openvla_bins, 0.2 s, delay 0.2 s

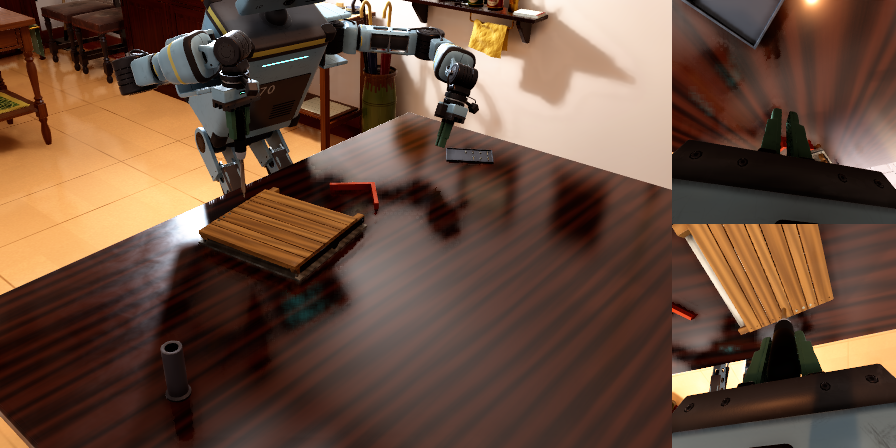R -239 -228 1695, 0 87 49, -67 37 -64, 29. L 321 -248 2099, -30 94 16, 32 25 -91, 9. Base. Camera 920, 0 -87 -50

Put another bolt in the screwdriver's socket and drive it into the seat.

109 141 120 128 128 128 0 147 127 137 151 87 104 22 128 128 128
